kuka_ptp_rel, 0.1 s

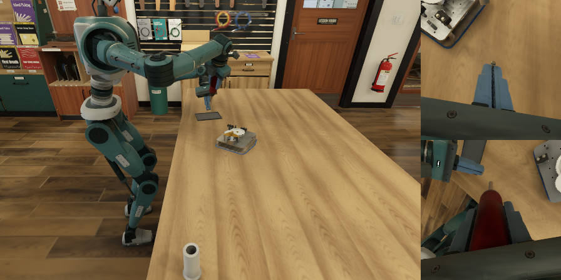R joints 79 58 -72 97 -72 80 6, 475 -208 285, 0 50 -87, 53 -74 -42, 36. L joints 38 7 -41 79 61 -78 107, 483 -62 108, -1 -65 -76, -92 31 -25, 2. Torso joints 431. Base. Camera 204 -1240 605, 21 84 -50, 97 -23 1

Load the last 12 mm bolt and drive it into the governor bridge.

R: GRIP(0.3)
L: PTP_REL {A1 -1.06, A2 -1.42, A3 1.57, A4 -0.35, A5 0.69, A6 1.06, A7 3.73}
L: GRIP(0.0)
